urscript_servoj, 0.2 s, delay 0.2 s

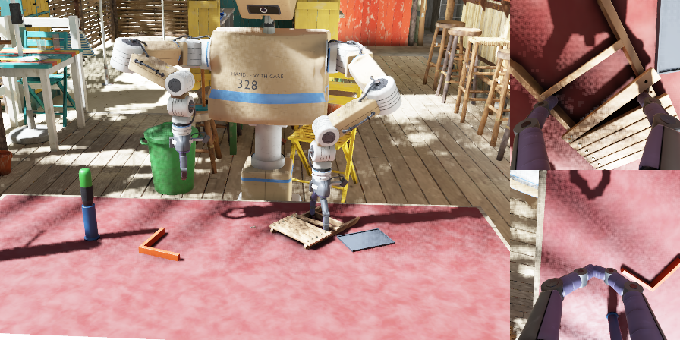R joints 101 32 -113 115 -70 0 154, 346 -236 152, 1 0 -100, 96 29 0, 0, tips 0 -6 144, 0 1 143. L joints 81 23 -117 99 -60 -13 4, 334 201 24, 0 -1 -100, 94 34 -1, 115, tips 0 69 146, 0 -63 148. Torso joints 536. Base. Camera 1926 194 828, -92 -12 -37, -13 99 0
servoj([1.7688, 0.5648, -1.9808, 2.0067, -1.2260, 0.0071, 2.6842]) # right
rq_move(255) # right
set_thumb([0.000, -0.006, 0.144]) # right
set_index([0.000, 0.001, 0.143]) # right
servoj([1.4173, 0.4078, -2.0423, 1.7271, -1.0541, -0.2293, 0.0711]) # left
rq_move(22) # left
set_thumb([0.000, 0.069, 0.146]) # left
set_index([0.000, -0.063, 0.148]) # left
set_torso([0.536])
set_base([0.000, 0.000, 0.0000])

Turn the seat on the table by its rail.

servoj([1.7694, 0.5648, -1.9805, 2.0078, -1.2265, 0.0072, 2.6853]) # right
set_thumb([0.000, 0.011, 0.135]) # right
set_index([0.000, -0.021, 0.129]) # right
servoj([1.4195, 0.3911, -2.0636, 1.7526, -1.0431, -0.2462, -0.0363]) # left
rq_move(0) # left
set_thumb([0.000, 0.075, 0.144]) # left
set_index([0.000, -0.079, 0.143]) # left
set_base([0.000, 0.000, -0.0004])
